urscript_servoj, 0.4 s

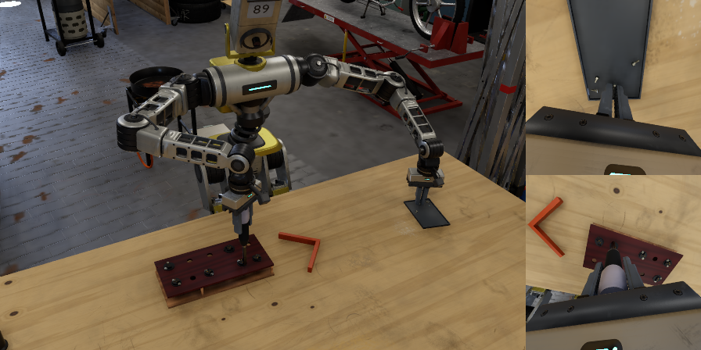R joints 94 47 -98 100 -88 84 23, 460 -209 948, 0 1 -100, 50 -87 -1, 34. L joints 42 71 -64 81 -101 69 -20, 399 478 777, 0 0 -100, -48 -88 0, 6. Torso joints 417. Base. Camera 1428 -606 1794, -76 36 -55, 42 91 0
servoj([1.6488, 0.8157, -1.7176, 1.7368, -1.5296, 1.4655, 0.3936]) # right
rq_move(175) # right
servoj([0.7371, 1.2455, -1.1106, 1.4161, -1.7641, 1.1984, -0.3568]) # left
rq_move(241) # left
set_torso([0.417])
set_base([0.000, 0.000, 0.0000])

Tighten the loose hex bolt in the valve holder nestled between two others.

servoj([1.6371, 0.8179, -1.7241, 1.7419, -1.5394, 1.4511, 0.3971]) # right
rq_move(198) # right
servoj([0.7305, 1.2467, -1.1126, 1.4173, -1.7648, 1.1878, -0.3556]) # left
rq_move(251) # left
set_torso([0.421])
set_base([0.000, 0.000, 0.0001])
